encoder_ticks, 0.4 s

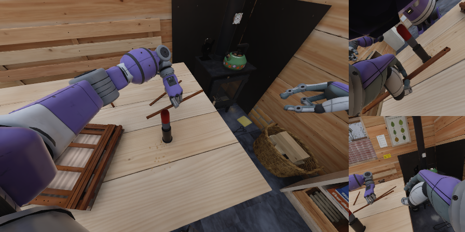R joints 55 57 -11 111 98 -53 24, 515 -174 256, -3 79 -62, 96 20 21, 27, tips 16 36 125, 22 76 128, 6 80 125, -10 40 61. L joints 96 34 -63 55 111 -103 -114, 530 185 85, -1 -19 -98, 68 72 -15, 1, tips 18 -35 107, 19 -57 106, 6 -45 63, -10 -43 55. Torso joints 377. Base. Head 24 51. Camera 172 30 490, 58 25 -78, 40 -92 0
2674,2698,1920,3314,3165,1442,2317,27,16,36,125,22,76,128,6,80,125,-10,40,61,3142,2433,1337,2673,3306,880,750,1,18,-35,107,19,-57,106,6,-45,63,-10,-43,55,377,0,0,2048,2317,2629

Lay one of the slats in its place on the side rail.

2803,2578,1807,3243,3132,1423,2521,42,15,18,124,24,76,125,6,76,125,-10,40,67,3118,2451,1432,2678,3454,875,625,0,18,-41,104,20,-51,102,6,-45,63,-11,-42,56,376,0,0,2048,2317,2629
